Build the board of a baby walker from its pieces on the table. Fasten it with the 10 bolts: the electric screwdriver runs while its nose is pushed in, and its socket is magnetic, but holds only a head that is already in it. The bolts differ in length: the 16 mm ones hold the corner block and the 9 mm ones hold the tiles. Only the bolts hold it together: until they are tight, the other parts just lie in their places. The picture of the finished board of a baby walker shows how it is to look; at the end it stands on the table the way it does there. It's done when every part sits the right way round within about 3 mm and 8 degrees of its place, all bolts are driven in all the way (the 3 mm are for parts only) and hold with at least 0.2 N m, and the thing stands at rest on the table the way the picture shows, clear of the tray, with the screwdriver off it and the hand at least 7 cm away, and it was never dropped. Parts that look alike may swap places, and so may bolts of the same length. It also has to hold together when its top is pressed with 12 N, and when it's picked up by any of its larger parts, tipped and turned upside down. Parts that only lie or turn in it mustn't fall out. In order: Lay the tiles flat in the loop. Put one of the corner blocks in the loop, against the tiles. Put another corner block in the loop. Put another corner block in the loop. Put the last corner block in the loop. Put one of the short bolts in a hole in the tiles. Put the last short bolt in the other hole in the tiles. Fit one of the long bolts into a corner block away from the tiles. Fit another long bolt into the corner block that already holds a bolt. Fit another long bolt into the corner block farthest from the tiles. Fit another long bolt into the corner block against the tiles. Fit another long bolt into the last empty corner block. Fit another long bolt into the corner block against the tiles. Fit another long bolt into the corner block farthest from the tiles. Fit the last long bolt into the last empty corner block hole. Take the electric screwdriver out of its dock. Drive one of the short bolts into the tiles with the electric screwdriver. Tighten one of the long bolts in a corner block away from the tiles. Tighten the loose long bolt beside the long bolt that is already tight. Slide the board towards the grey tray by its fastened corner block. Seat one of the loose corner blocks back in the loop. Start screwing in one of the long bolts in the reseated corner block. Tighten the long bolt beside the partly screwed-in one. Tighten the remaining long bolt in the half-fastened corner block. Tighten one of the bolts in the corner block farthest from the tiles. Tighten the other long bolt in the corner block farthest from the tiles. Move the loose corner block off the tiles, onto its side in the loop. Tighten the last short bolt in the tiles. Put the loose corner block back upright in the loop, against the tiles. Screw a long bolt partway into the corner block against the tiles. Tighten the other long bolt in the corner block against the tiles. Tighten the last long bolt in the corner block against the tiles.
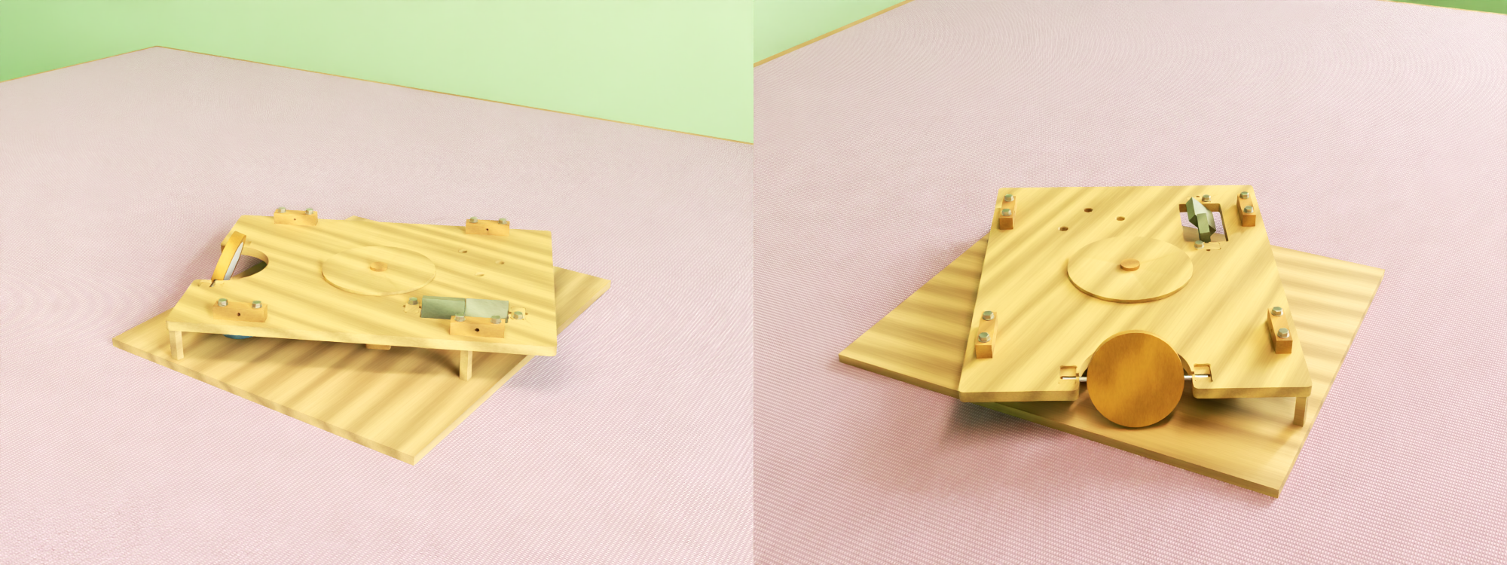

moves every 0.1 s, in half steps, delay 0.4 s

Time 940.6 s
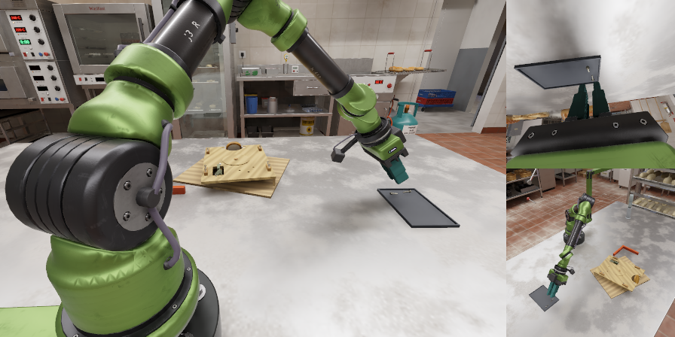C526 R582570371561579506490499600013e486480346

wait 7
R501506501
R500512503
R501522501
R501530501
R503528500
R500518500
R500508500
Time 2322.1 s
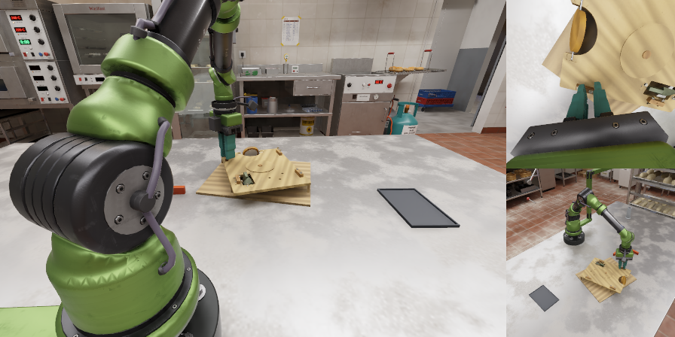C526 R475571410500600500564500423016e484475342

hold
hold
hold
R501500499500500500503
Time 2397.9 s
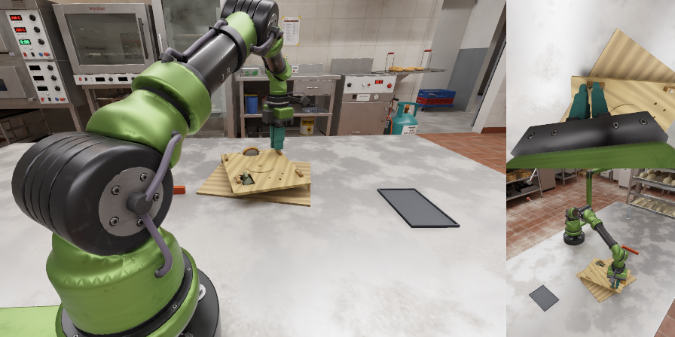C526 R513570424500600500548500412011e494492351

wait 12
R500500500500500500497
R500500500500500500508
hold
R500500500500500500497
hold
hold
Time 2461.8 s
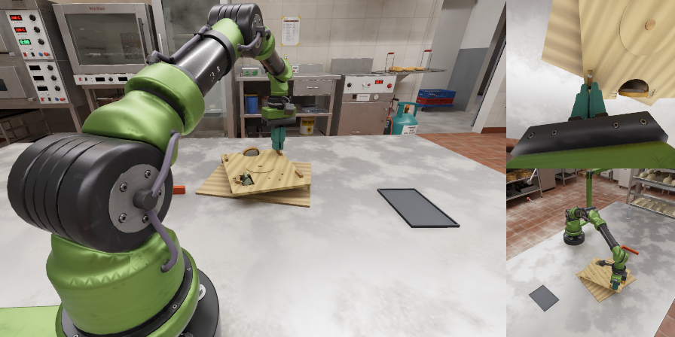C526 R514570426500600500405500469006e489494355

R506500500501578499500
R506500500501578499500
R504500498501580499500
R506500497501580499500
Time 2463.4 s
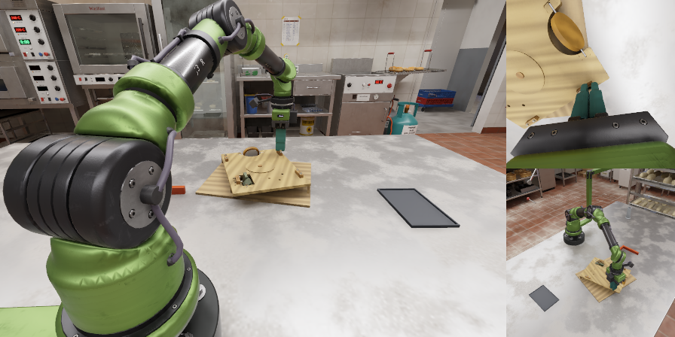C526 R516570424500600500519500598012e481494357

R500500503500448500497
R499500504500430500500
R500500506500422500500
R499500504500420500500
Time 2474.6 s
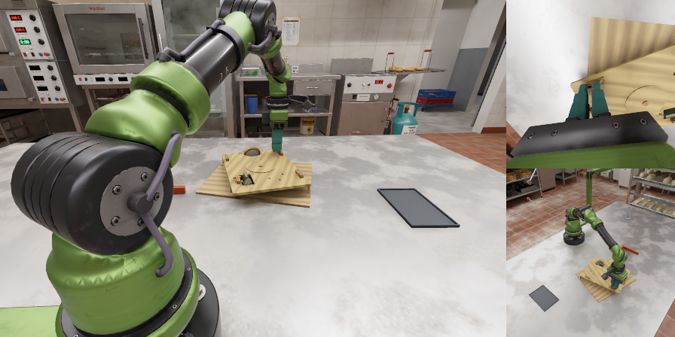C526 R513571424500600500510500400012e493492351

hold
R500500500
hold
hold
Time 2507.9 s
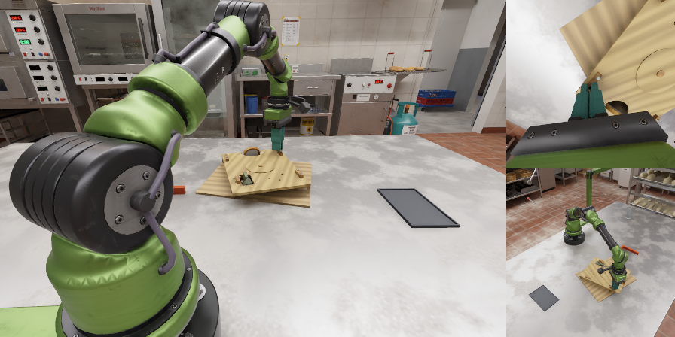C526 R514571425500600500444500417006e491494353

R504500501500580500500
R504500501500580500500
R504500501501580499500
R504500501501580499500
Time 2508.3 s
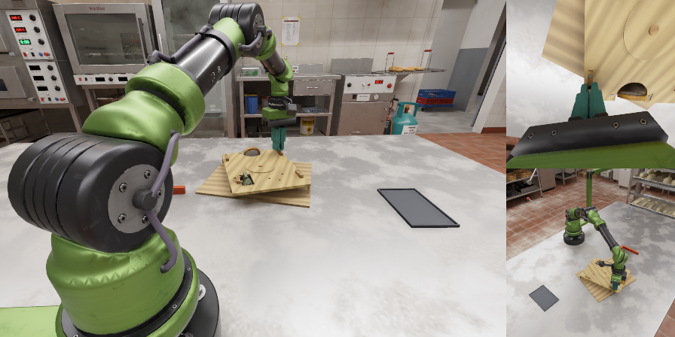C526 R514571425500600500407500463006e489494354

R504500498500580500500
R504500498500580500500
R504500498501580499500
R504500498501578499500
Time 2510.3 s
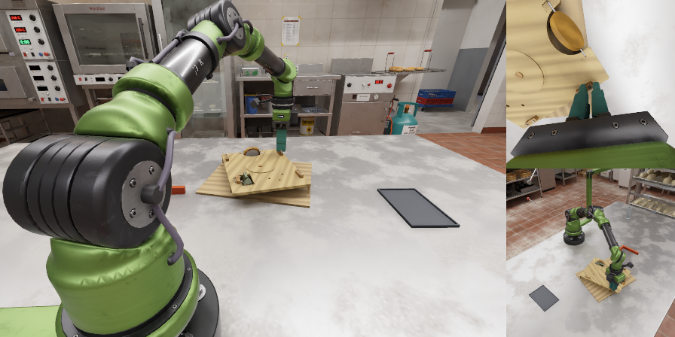C526 R517571424501600500520500598011e481494357

R499500504500422500500
R499500504500420500500
R499500504500420500500
R499500501499420499500
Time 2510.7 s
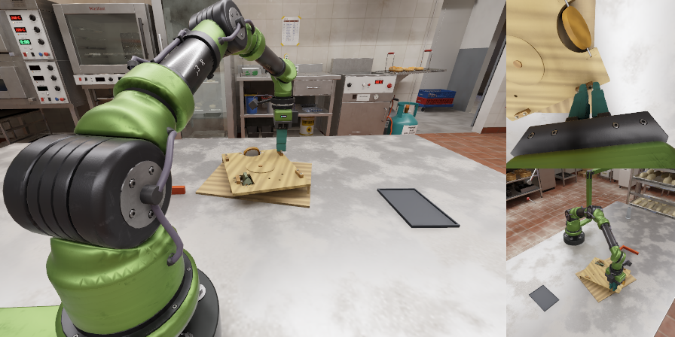C526 R517571424501600500497500600011e482494357

R497498503499420499500
R497498503500420500500
R496500502499420501500
R496502502500420500500
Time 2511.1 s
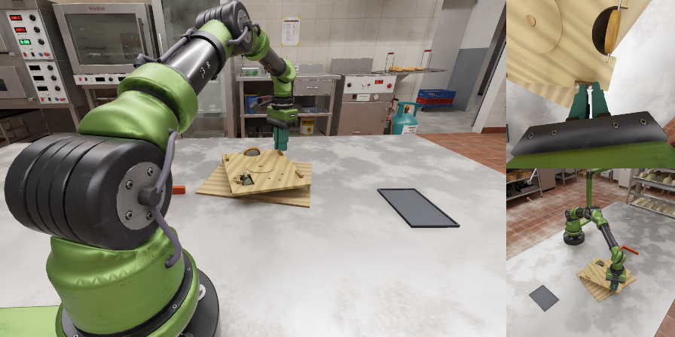C526 R516571425500600501443500582011e484494356

R496502502500420500500
R497500500500420500500
R496500499499420499500
R496500499499420499500
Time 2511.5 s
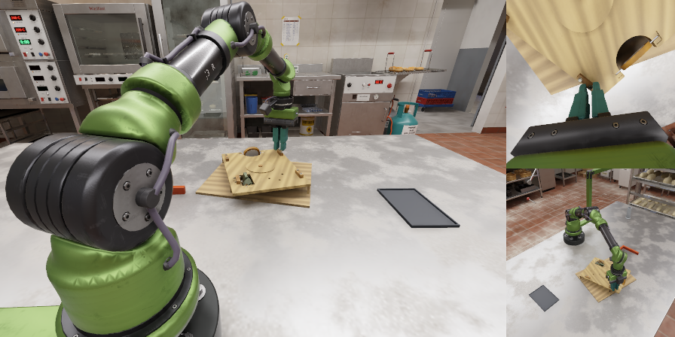C526 R516571425500600500407500536011e486494355

R496500499500420500500
R496500499500420500500
R497498497500420500500
R497498497499420501500
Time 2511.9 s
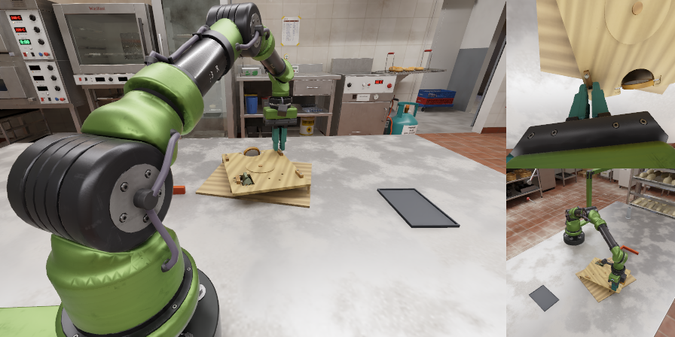C526 R515571425501600500403501478011e488494355

R498500496500420500500
R498500496500420500500
R500498494499422499500
R498498496499420499500
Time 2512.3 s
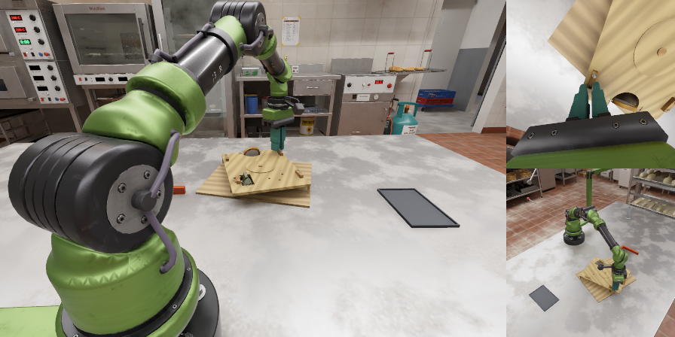C526 R514571425501600500432501427011e490493353

R501500496500420500500
R500500497500422500500
R500500497500436500500
R501502499500452500500
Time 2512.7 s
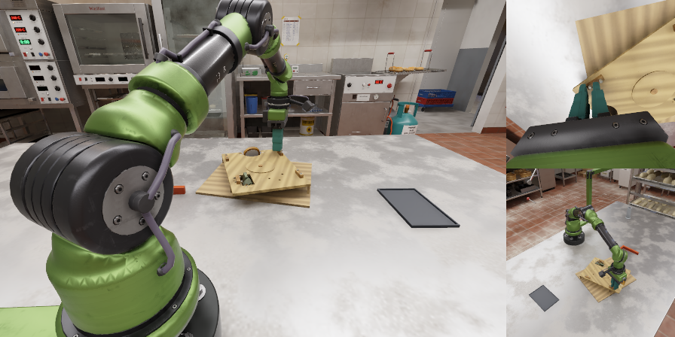C526 R514570424500600500483500401011e492493352

R501502499500474500500
R500500500500490500500
hold
hold
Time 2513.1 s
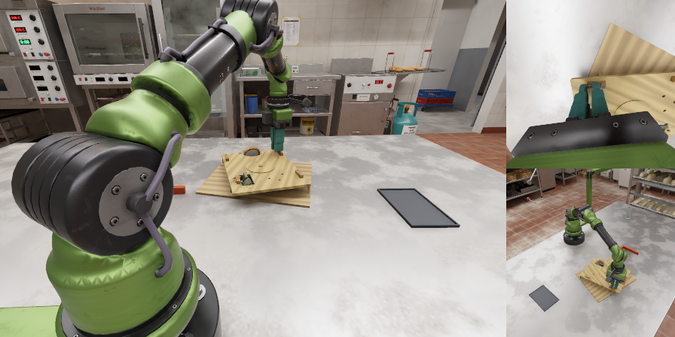C526 R514570423501600500537500407011e494492351

hold
hold
hold
hold
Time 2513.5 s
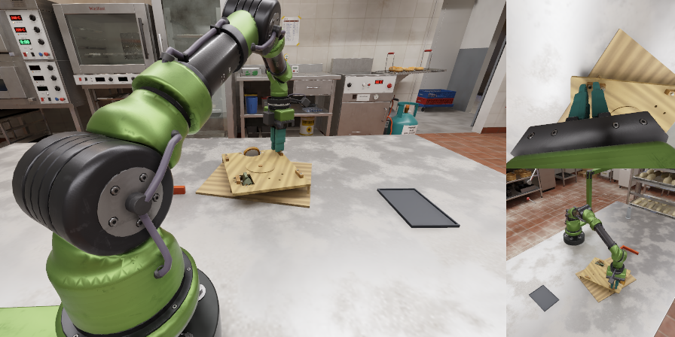C526 R514571423501600500548500412011e495492351

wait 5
R500500500500500500497
R500500500500500500508
hold
hold
R500500500500500500497
hold
hold
hold
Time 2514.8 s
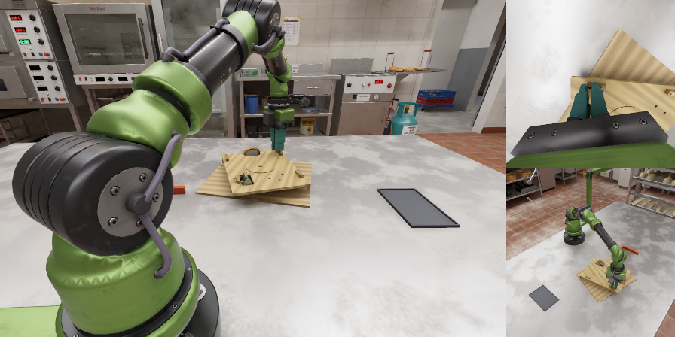C526 R514571423501600500548500412009e495492351

hold
hold
R500500500500502500500
R499502501500516500500
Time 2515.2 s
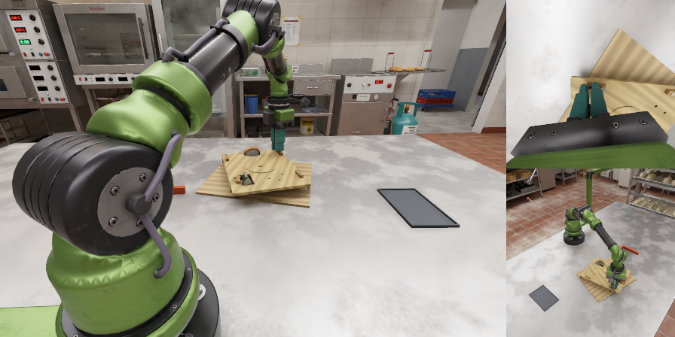C526 R514571423501600500548500412007e495492351

R499502501500534500500
R499502501500556500500
R499502501500572500500
R500502503500578500500
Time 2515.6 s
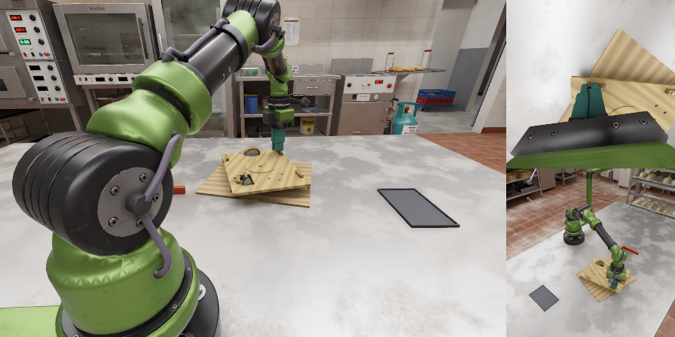C526 R514570423501600500547500412006e495492351

R500502503500580500500
R500502503500580500500
R502502504500580500500
R503502503501580501500
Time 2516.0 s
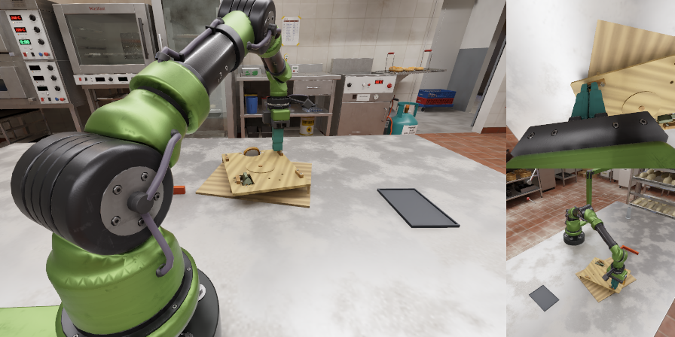C526 R514570424501600500505500400006e493492351

R503502503501580501500
R503502503500580500500
R503502503500580500500
R504502501500580500500
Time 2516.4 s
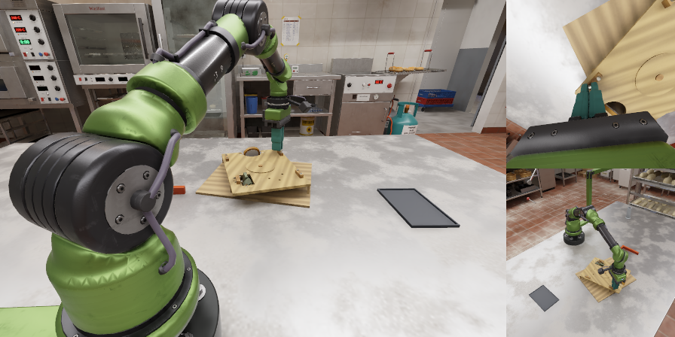C526 R514570425501600500448500414006e490493353

R504502501500580500500e499506504
R504502501500580500500
R503502500500580500500
R504502498500580500500
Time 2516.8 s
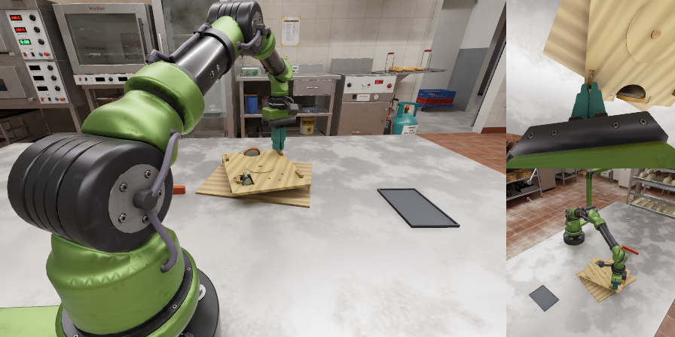C526 R514570425500600500409500458006e489493354

R504502498500580500500
R504502498500580500500
R503502497500580500500
R504500496500580500500
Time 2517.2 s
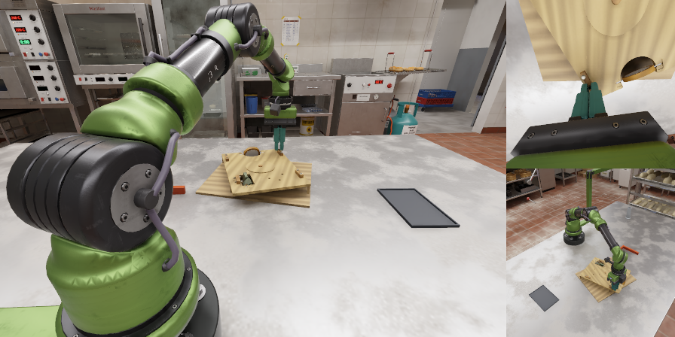C526 R515570425501600500401501515006e488494355

R504500496500580500500
R504500496500580500500
R503500497500580500500
R503500497501580499500
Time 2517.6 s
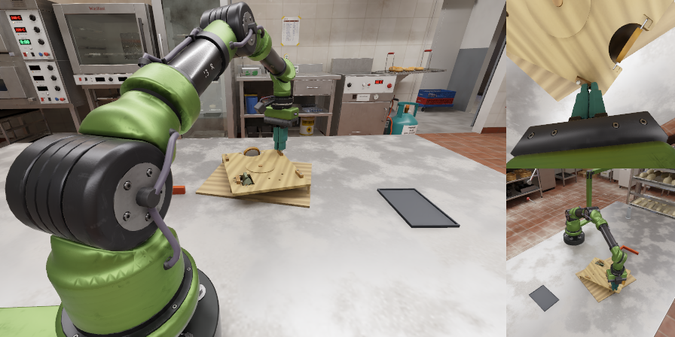C526 R516570425500600500427500568006e486495356

R503500497500576497500
R503500497500562500500
R503500497500546500515
R501500499501526499506
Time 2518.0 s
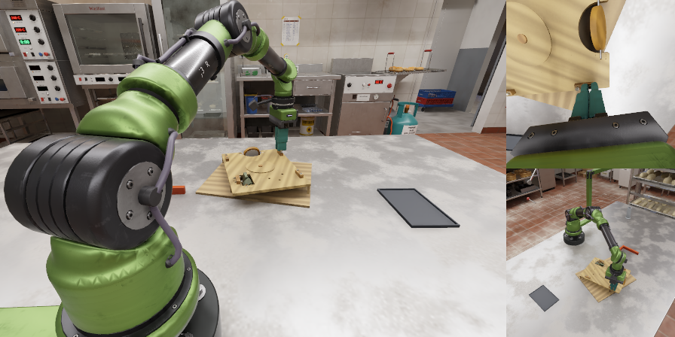C526 R516570424500600500477500597006e484494356

hold
hold
hold
R500502500
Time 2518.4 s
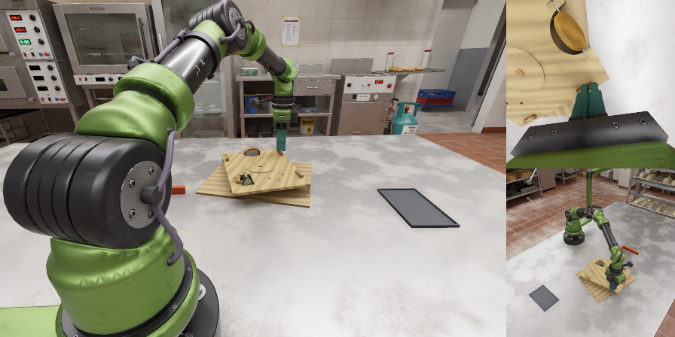C526 R516570424500600500518500598006e481494357

R500500500500496500500
R499500501500484500500
R500500503500466500500
R500500503499444499500
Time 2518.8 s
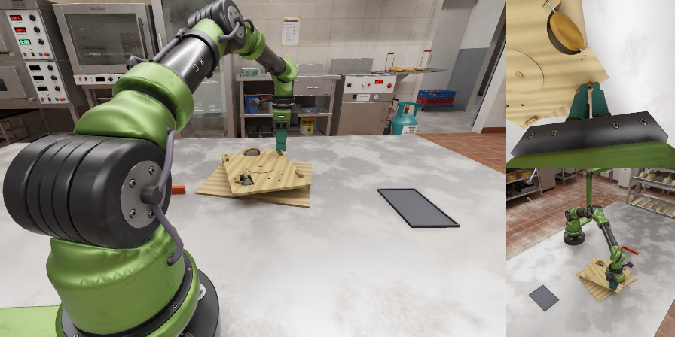C526 R517571424501600501520499598012e481494357

R500500503499428499500
R499500504500422500500
R499500504499420501500
R499500504500420500500
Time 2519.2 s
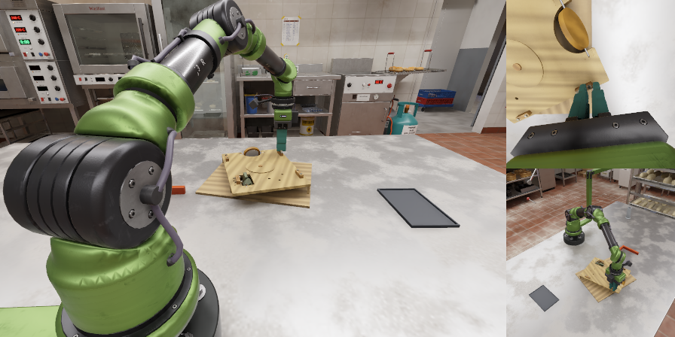C526 R517571424501600501502499600012e482494357

R497500503500420500500
R496498502500420500500
R497500503500420500500
R496500502500420500500
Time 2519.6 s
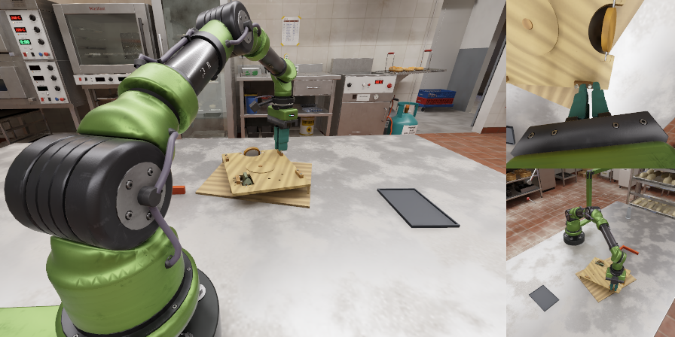C526 R517571425501600500447500585012e484494356

R496500499499420499500
R496498499499420499500
R496500502500420500500
R496500502500422500500
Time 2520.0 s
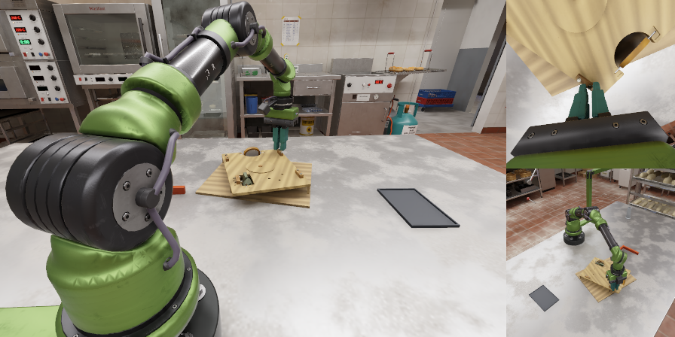C526 R516571425500600501409500541012e486494355

R496500499500422500500
R496500499499420499500
R496500499499420499500
R497500497499420501500
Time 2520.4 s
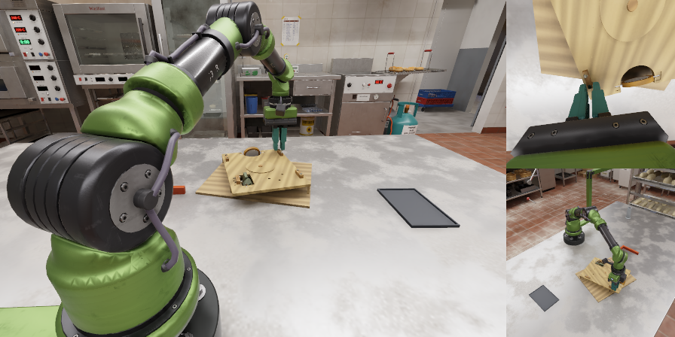C526 R515570425500600500401501483012e488494355

R498502496499420501500
R498502496500420500500
R500500497500420500500
R500500497500420500500
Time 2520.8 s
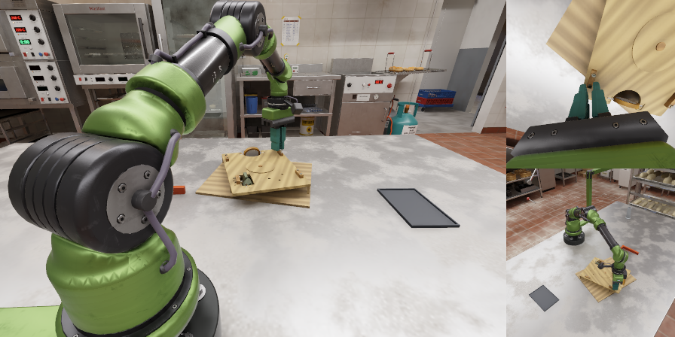C526 R514570425501600500427501432012e490493354

R498500496500420500500
R498498496500420500500
R500498497500422500500
R500500497500436500500
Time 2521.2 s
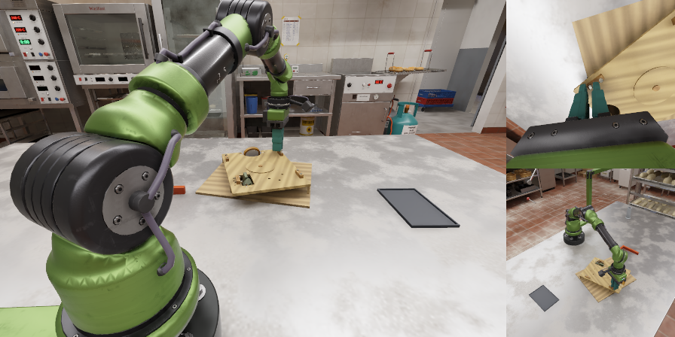C526 R514571424500600500478500403012e492493352

R501500496500454500500
R501498499500476500500
hold
R500500500
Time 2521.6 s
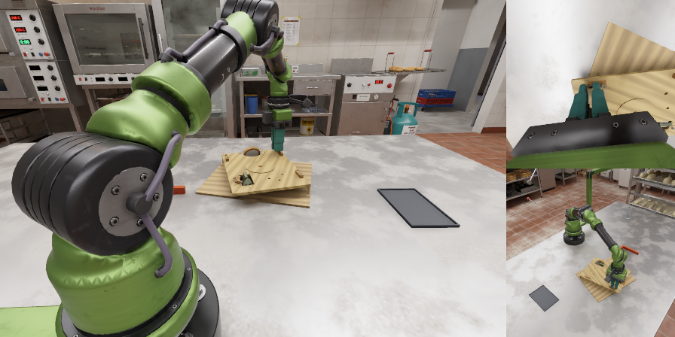C526 R514570424500600500534500406012e494492351

hold
hold
hold
hold
hold
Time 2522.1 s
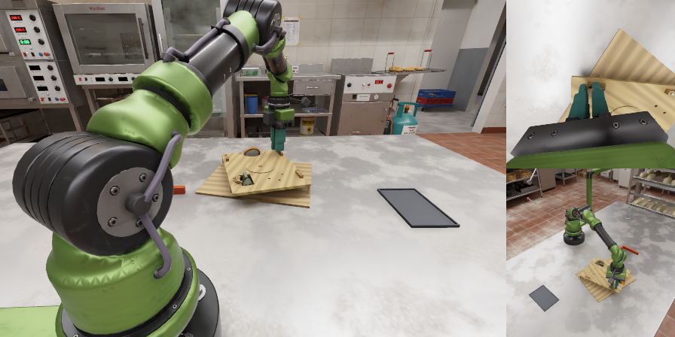C526 R514570423500600500548500412012e495492350

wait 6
R500500500500500500497
R500500500500500500508
hold
hold
R500500500500500500497
R500500500500500500497
hold
hold
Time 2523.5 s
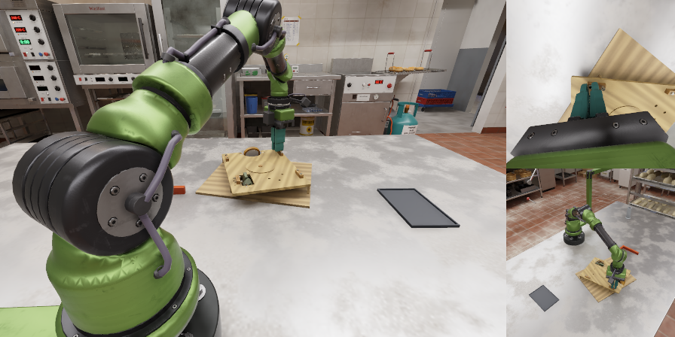C526 R514570423500600500548500412007e495492350

hold
hold
hold
R500500500500512500500
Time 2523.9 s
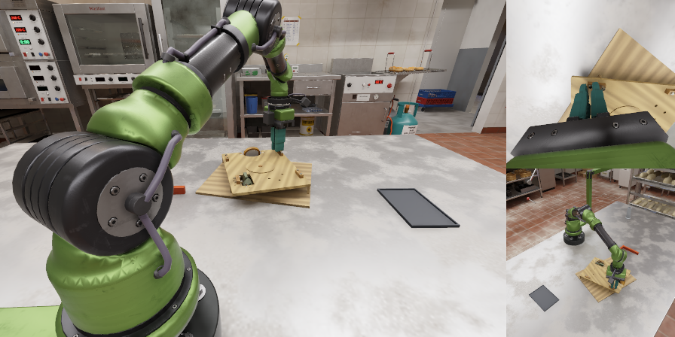C526 R514570423500600500548500412006e495492350

R499502501500530500500
R500502503500552500500
R499502504500568500500
R499502504500578500500
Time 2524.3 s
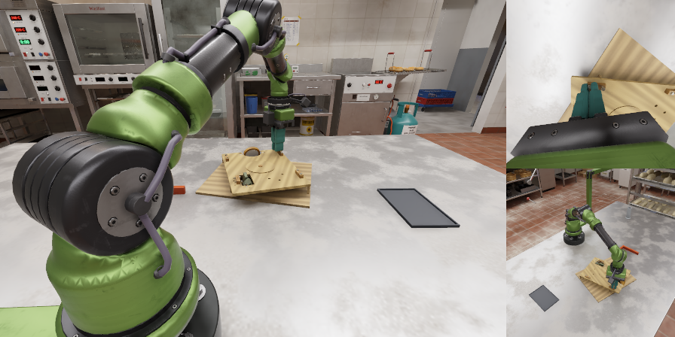C526 R514570423500600500547500412005e495492350

R500502506500580500500
R500502506500580500500
R499500504500580500500
R500500503501580499500
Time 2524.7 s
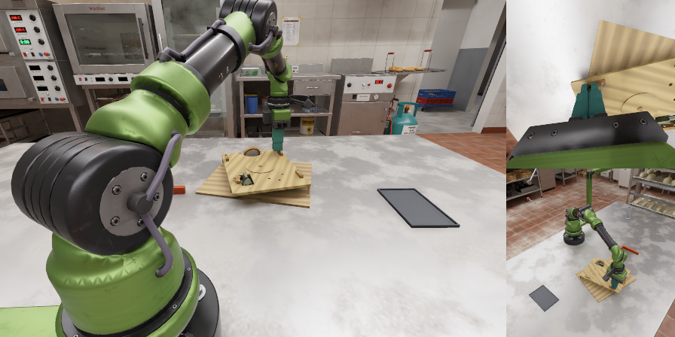C526 R514570424500600500508500400005e493492351

R500502503501580499500
R502502504501580501500
R502500504501580501500
R503500503500580500500
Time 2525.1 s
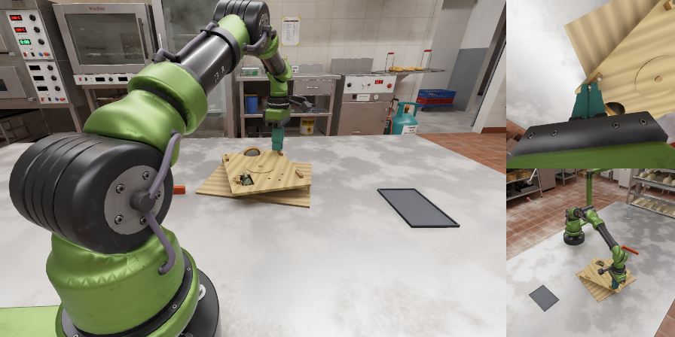C526 R514570425501600500451500413005e491493353

R503502503500580500500
R503502503501580501500
R504502501501580501500
R504502501500578500500
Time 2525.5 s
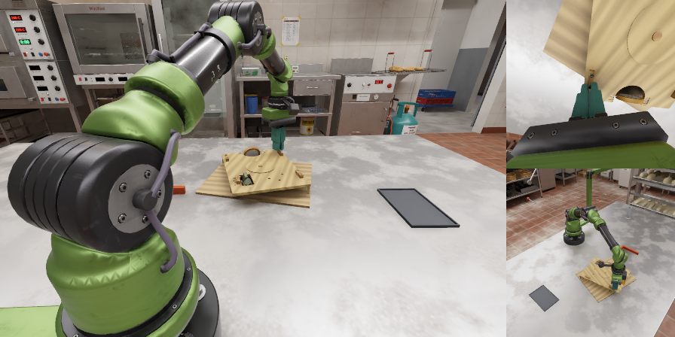C526 R514570425501600500411501455005e489493354

R503502500500578500500
R503502500503580500500
R503500500503580500500
R501500499500580500500
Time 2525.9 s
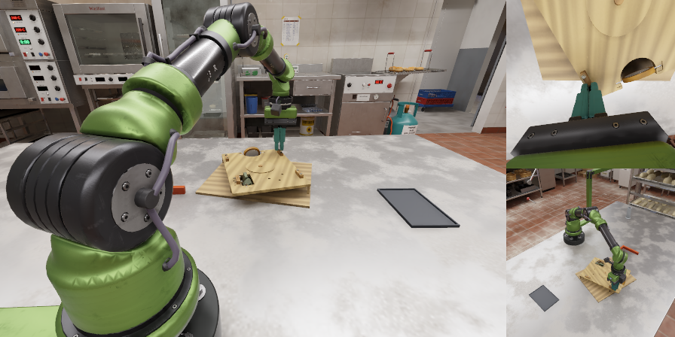C526 R515571425500600500401500513005e487494355

R501500499500580500500
R503500497500580500500e497498500
R503502497501580501500
R503502497501580501500
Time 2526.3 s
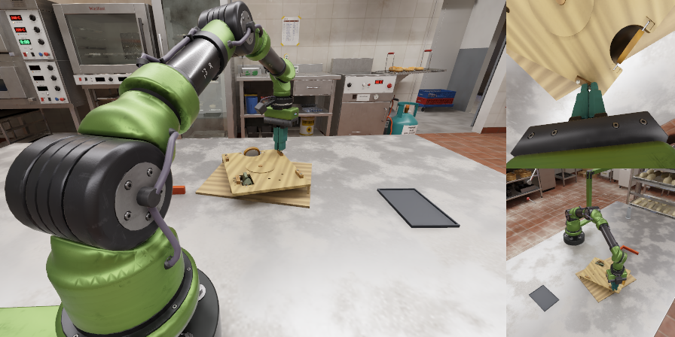C526 R516571425501600500424500565005e485494356

R501500496501580499500
R500500497501568499500
R500500500500550500506
R500500500500528500500
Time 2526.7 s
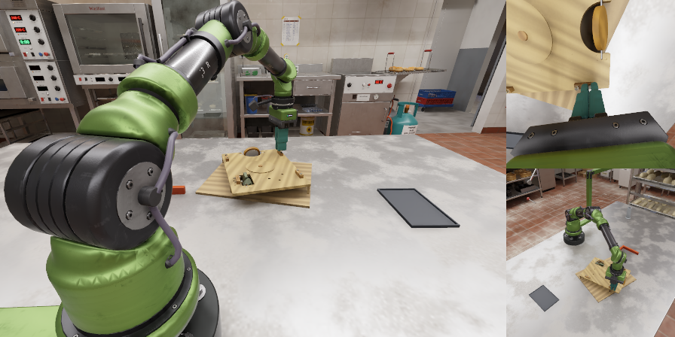C526 R517571424500600500474500596005e484494356

hold
hold
hold
hold
